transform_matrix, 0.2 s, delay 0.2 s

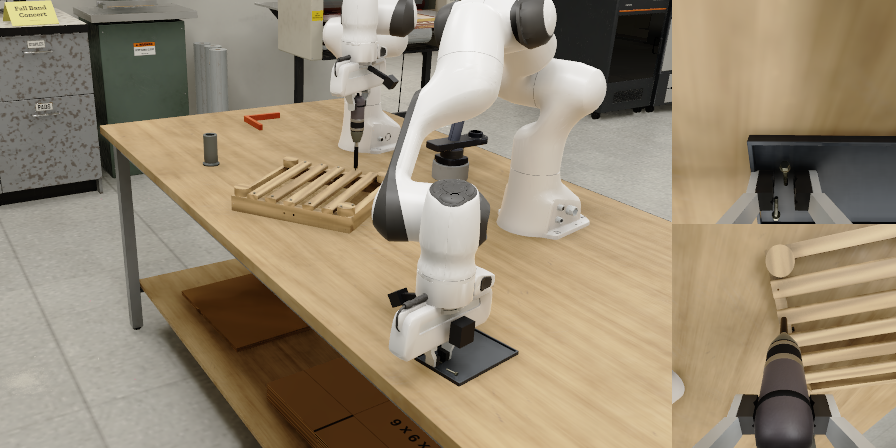R 286 -40 227, -1 1 -100, 91 41 0, 35. L 611 719 16, 0 0 -100, -98 -17 0, 13. Camera 1286 1488 658, -49 -79 -38, -86 52 3
right matrix: -0.413 0.911 -0.005 0.286 0.911 0.413 0.010 -0.040 0.012 -0.001 -1.000 0.227; gripper: 0.035
left matrix: 0.173 -0.985 -0.005 0.611 -0.985 -0.173 0.000 0.719 -0.001 0.005 -1.000 0.016; gripper: 0.013

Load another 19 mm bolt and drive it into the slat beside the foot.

right matrix: -0.413 0.911 -0.006 0.287 0.911 0.413 0.011 -0.040 0.013 -0.001 -1.000 0.221; gripper: 0.000
